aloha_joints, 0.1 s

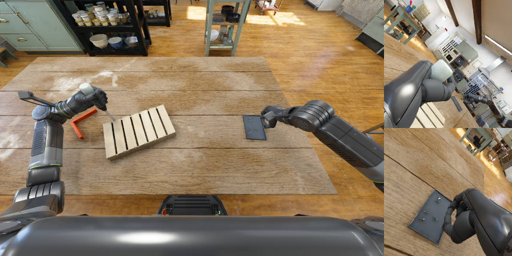R joints 20 67 -23 124 43 -69 44, 431 -327 835, 0 0 -100, 100 -1 0, 0, tips 19 42 106, 20 52 107, 7 45 63, -10 43 56, -22 41 51. L joints 20 40 10 76 132 -84 5, 451 326 979, -25 -97 6, -96 24 -16, 0, tips 35 -63 103, 20 -36 70, 5 -35 70, -9 -31 65, -22 -29 64. Torso joints 248. Base. Head 0 53. Camera 103 0 1322, 53 0 -85, 0 -100 0
[0.357, 0.704, 0.182, 1.328, 2.308, -1.458, 0.096, 0.00, 0.035, -0.063, 0.103, 0.020, -0.036, 0.070, 0.005, -0.035, 0.070, -0.009, -0.031, 0.065, -0.022, -0.029, 0.064, 0.343, 1.172, -0.400, 2.171, 0.753, -1.212, 0.769, 0.00, 0.019, 0.042, 0.106, 0.020, 0.052, 0.107, 0.007, 0.045, 0.063, -0.010, 0.043, 0.056, -0.022, 0.041, 0.051, 0.248, 0.000, 0.000, 0.000, 0.001, 0.931]

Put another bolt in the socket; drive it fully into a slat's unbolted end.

[0.357, 0.707, 0.174, 1.340, 2.293, -1.453, 0.094, 0.00, 0.034, -0.065, 0.102, 0.021, -0.045, 0.056, 0.005, -0.046, 0.059, -0.011, -0.043, 0.053, -0.022, -0.041, 0.047, 0.344, 1.172, -0.401, 2.171, 0.753, -1.213, 0.768, 0.00, 0.019, 0.047, 0.102, 0.020, 0.047, 0.105, 0.007, 0.045, 0.063, -0.010, 0.043, 0.056, -0.021, 0.041, 0.052, 0.248, 0.000, 0.000, 0.000, 0.001, 0.931]
